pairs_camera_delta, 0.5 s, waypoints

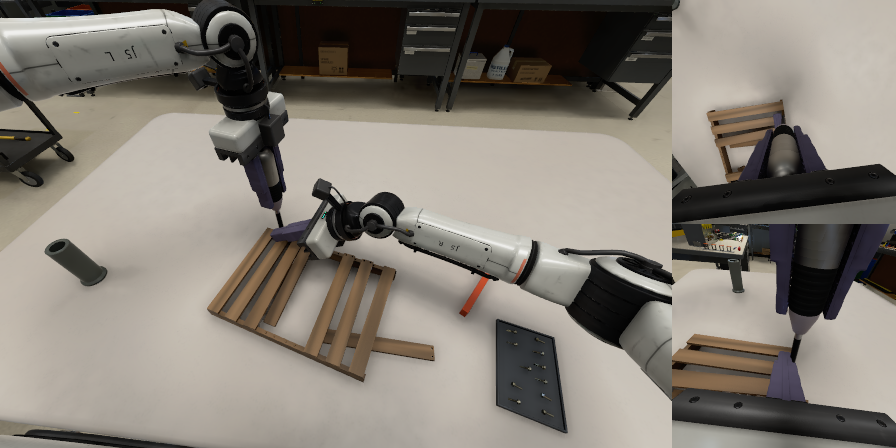R -126 24 597, -78 15 61, 36 -69 63, 0. L -121 -58 519, 4 64 77, 38 -72 58, 37. Base. Head 6 48. Camera 508, 0 -67 -74

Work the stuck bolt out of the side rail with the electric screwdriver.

R: position x=+16 y=+13 z=+31 rotation rx=-1.3 ry=+4.4 rz=-1.4 | L: position x=-3 y=+7 z=-2 rotation rx=+4.2 ry=+0.7 rz=-0.2 grip=-37 | base forward=+0 left=+0 turn_left=+0.0
